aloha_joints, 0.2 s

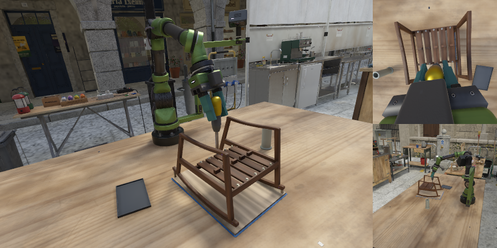R joints 19 6 18 104 -12 58 -30, 440 -1 242, 37 7 -93, 19 -98 0, 39. Camera 871 -317 416, -84 41 -35, 47 88 -9
[0.334, 0.108, 0.308, 1.807, -0.201, 1.010, -0.525, 0.41]

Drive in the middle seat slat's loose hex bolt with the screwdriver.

[0.333, 0.114, 0.308, 1.815, -0.200, 0.998, -0.521, 0.31]
